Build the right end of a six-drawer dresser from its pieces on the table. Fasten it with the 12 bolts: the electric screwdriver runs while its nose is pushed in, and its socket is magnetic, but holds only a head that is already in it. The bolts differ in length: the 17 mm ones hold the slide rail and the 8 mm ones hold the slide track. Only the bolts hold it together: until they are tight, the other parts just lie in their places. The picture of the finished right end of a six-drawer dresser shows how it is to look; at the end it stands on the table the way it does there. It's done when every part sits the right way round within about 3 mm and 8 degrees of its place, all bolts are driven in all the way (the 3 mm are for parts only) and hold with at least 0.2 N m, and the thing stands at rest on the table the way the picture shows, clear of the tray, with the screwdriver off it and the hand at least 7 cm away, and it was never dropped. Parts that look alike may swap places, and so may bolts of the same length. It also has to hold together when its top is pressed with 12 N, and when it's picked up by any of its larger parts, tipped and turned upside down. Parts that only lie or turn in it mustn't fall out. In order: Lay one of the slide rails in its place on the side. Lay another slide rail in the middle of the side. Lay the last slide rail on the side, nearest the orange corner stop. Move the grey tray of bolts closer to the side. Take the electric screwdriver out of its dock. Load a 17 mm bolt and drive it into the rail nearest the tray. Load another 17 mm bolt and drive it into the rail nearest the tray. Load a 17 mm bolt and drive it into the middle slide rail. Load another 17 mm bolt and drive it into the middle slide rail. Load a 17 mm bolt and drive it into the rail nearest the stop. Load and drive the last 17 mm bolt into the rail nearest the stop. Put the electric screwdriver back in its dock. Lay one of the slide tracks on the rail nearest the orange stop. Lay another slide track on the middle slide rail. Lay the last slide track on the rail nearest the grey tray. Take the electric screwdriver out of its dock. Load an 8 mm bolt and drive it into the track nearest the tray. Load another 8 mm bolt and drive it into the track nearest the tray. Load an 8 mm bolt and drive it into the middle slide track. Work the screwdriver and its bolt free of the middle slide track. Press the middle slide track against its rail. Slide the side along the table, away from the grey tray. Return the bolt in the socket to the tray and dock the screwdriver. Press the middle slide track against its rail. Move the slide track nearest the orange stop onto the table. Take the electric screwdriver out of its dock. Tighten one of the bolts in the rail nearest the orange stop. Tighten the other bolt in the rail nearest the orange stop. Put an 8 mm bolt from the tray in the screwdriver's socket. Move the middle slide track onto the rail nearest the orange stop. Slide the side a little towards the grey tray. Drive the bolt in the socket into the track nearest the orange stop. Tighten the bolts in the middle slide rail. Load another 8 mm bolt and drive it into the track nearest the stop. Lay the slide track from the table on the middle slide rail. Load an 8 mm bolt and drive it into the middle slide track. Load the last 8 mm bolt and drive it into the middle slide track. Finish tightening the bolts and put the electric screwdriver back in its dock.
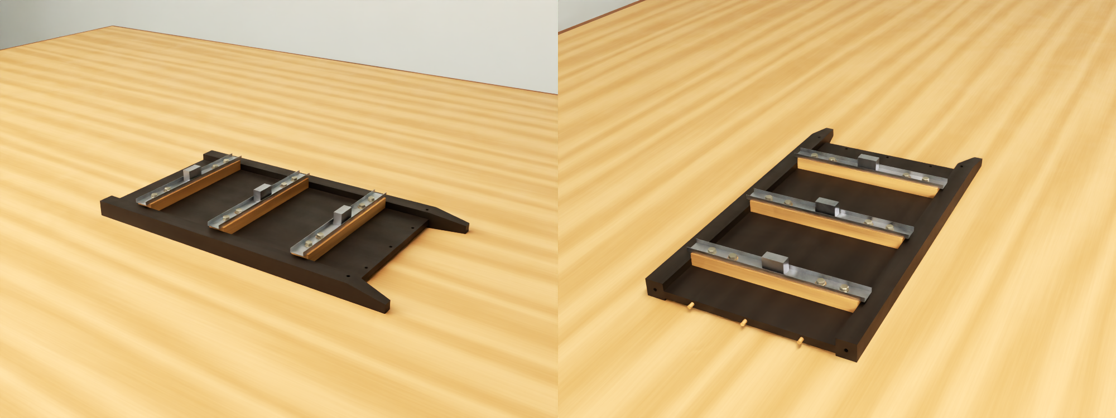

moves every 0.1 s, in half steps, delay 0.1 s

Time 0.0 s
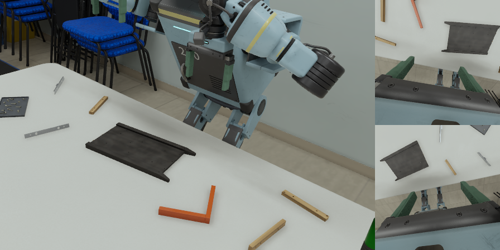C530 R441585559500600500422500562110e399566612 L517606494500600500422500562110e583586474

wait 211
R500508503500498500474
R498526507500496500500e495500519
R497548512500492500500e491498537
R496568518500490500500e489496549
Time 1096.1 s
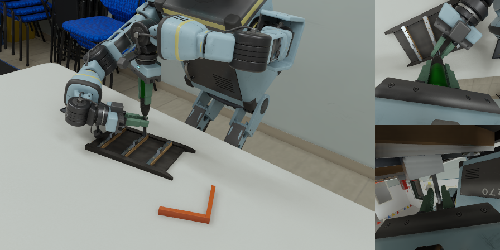C530 R476657524596520520480500598019e427634589 L474638523500600500448500585031e542580487

hold
hold
hold
R492498499
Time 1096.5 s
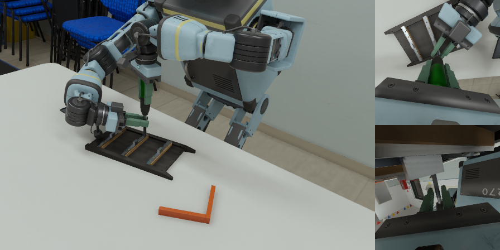C530 R476657524596520520480500598019e427634589 L474638523500600500448500585031e542580487

R476492496
R461486492
R453482491
R449484489498500507481
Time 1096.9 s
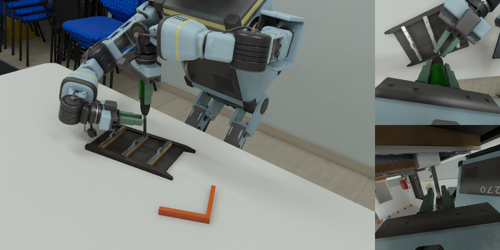C530 R470655523596521520480500598019e427632588 L474638523500600500448500585031e542580487

R452486487493500521500
R454488483487498538500
R450492478482496555500
R446494476479496564500
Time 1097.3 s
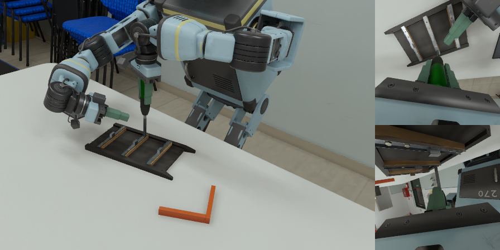C530 R460652520590540518479503598000e424624586 L474638523500600500448500585031e542580487

R443494473479494567500
R445496469480494569500
R453502463480494569500
R464512457482492568500
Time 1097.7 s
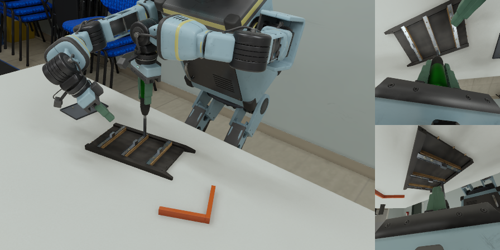C530 R448652514558581512472505596000e420610584 L474638523500600500448500585031e542580487

R476522450482492568500e522452473
R486528450485492562500
R494530457487494551500
R501534469491496537500
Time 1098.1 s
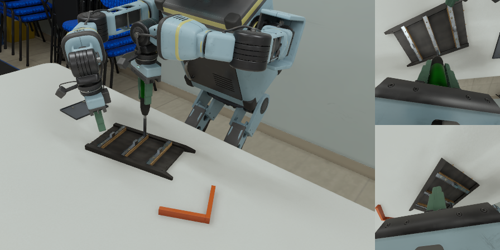C530 R443656504514599504465502594000e424600579 L474638523500600500448500585031e542579487

R506532482496498521500
R511534491499498508500
R515534496
R516532498
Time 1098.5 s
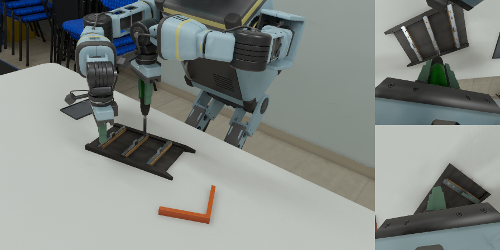C530 R445664500500600501463499593000e429601575 L474638523500600500448500585031e542579487

R514530499
R510524500
R507512499
hold
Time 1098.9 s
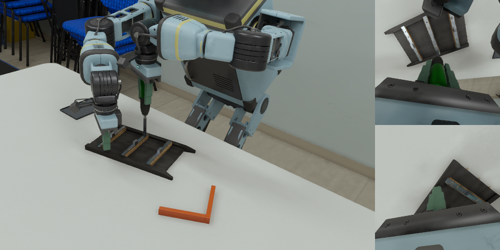C530 R447669500500600501463499593000e431604574 L474638523500600500448500586031e542579487

hold
hold
hold
hold
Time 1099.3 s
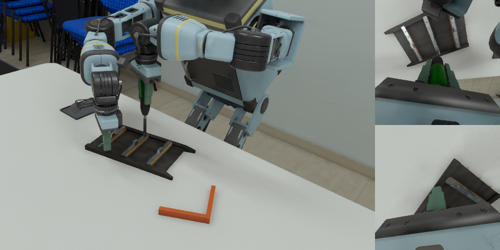C530 R448669500500600501463500593000e431605574 L474638523500600500448500585031e542579487

hold
hold
hold
hold
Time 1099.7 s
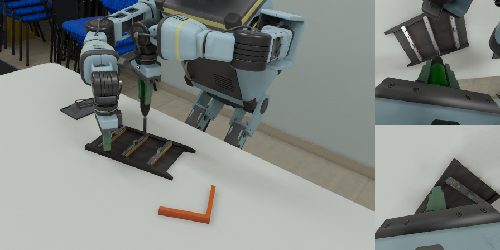C530 R448669500500600501463500593000e431605574 L474638523500600500448500585031e542579487

hold
hold
hold
hold
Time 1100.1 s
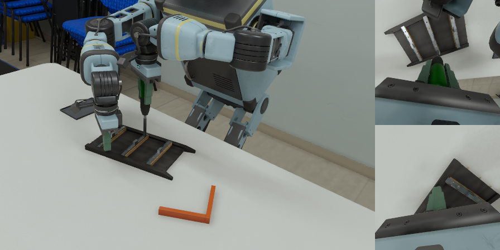C530 R448669500500600501463500593000e431605574 L474638523500600500448500585031e542579487

hold
hold
R498504501
R497508502
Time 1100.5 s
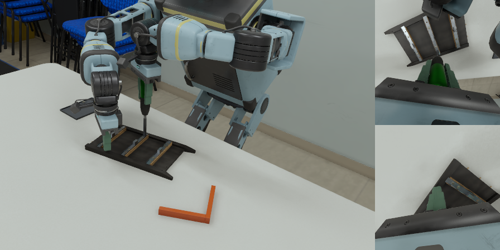C530 R448669500500600501463500593000e431605574 L474638523500600500448500585031e542579487

R497510502
R498510501
R498510501
R500508500
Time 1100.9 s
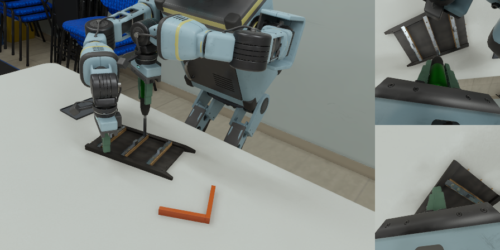C530 R447672500501600501463500593000e431606574 L474638523500600500448500585031e542579487

R500500500 L500498500
hold
hold
hold
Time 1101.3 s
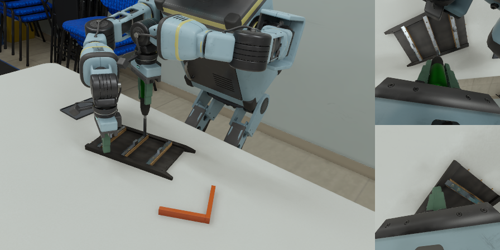C530 R447672500500600501463499593000e431606574 L474638523500600500448500585031e542579487

hold
hold
hold
hold
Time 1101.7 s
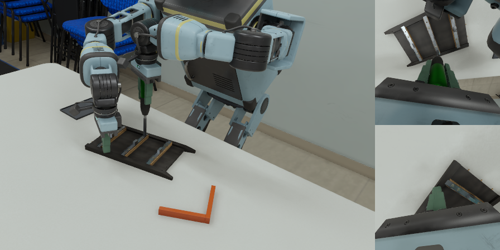C530 R447672500500600501463500593000e431606574 L474638523500600500448500585031e542579487

R499502498
R499504498
R500506500
R500510500
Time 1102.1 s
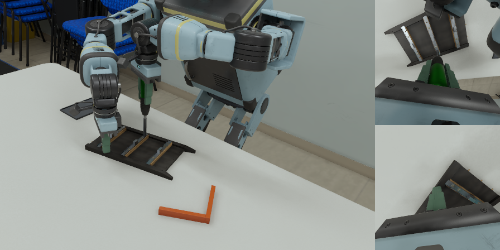C530 R447672500500600501463500593000e431606574 L474638523500600500448500585031e542579487

R500512500
R501516502
R501518502
R501522502
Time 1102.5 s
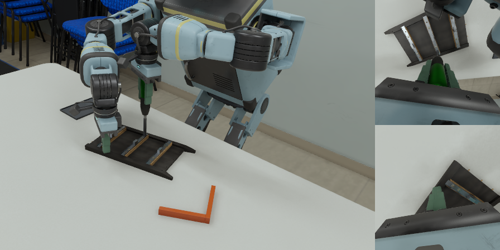C530 R447672500500600500463500593000e431606574 L474638523500600500448500585031e542579487

R501524502
R500526500
hold
hold
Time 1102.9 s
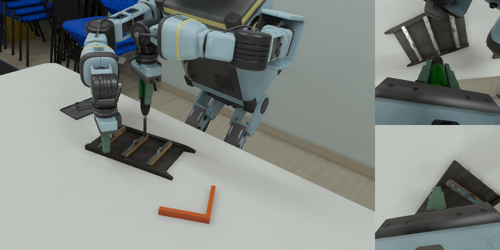C530 R447672500500600500463500593000e431606574 L474638523500600500448500585031e542579487

hold
hold
hold
hold
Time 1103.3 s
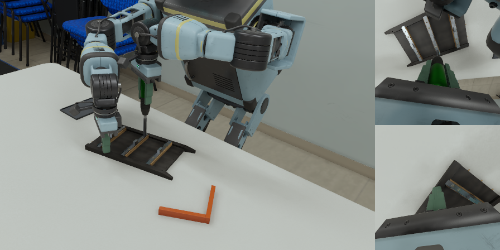C530 R447672500500600500463500593000e431606574 L474638523500600500448500585031e542579487

hold
hold
hold
hold
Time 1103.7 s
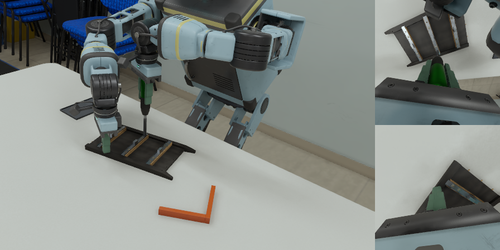C530 R447672500500600500463500593000e431606574 L474638523500600500448500585031e542579487

hold
hold
hold
hold
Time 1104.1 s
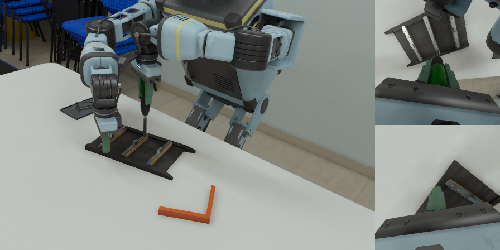C530 R447672500500600500463500593000e431606574 L474638523500600500448500585031e542579487

hold
hold
hold
hold
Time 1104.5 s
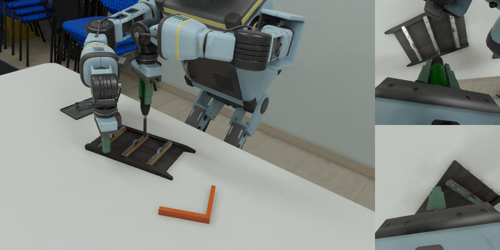C530 R447672500500600500463500593000e431606574 L474638523500600500448500585031e542579487

hold
hold
hold
hold
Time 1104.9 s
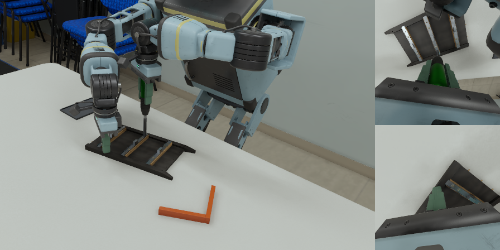C530 R447672500500600500463500593000e431606574 L474638523500600500448500585031e542579487

hold
hold
hold
hold
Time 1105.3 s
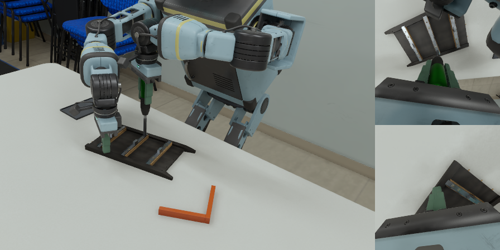C530 R447672500500600500463500593000e431606574 L474638523500600500448500585031e542579487

hold
hold
hold
hold
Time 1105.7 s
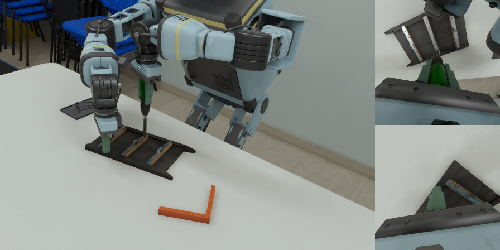C530 R447672500500600500463500593000e431606574 L474638523500600500448500585031e542579487

hold
hold
hold
hold
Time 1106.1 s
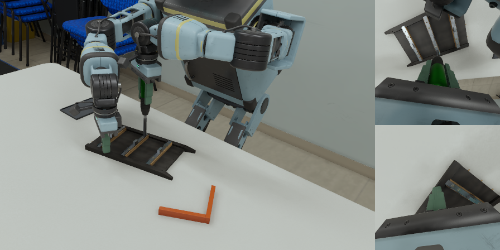C530 R447672500500600500463500593000e431606574 L474638523500600500448500585031e542579487

hold
hold
hold
hold
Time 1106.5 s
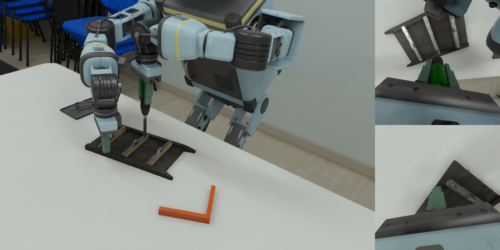C530 R447672500500600500463500593000e431606574 L474638523500600500448500586031e542579487

L499498498501508502500
L499498498501522502500
L497500500501530502500
L497500500500532500500
